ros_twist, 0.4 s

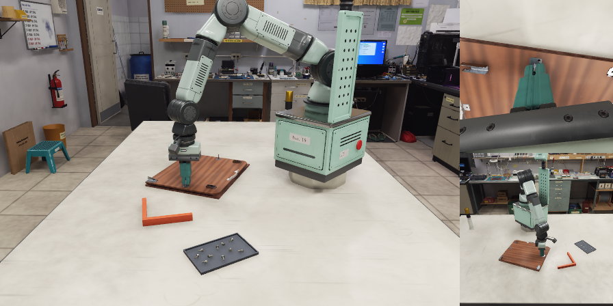R 240 387 34, -1 0 -100, 72 69 -1, 3. Camera -596 1012 487, 67 -66 -33, -70 -72 1

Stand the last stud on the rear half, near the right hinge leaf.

twist: {linear: {x: -0.001, y: 0.001, z: 0.000}, angular: {x: 0.01, y: 0.00, z: -0.01}}
gripper: {position: 0.018}
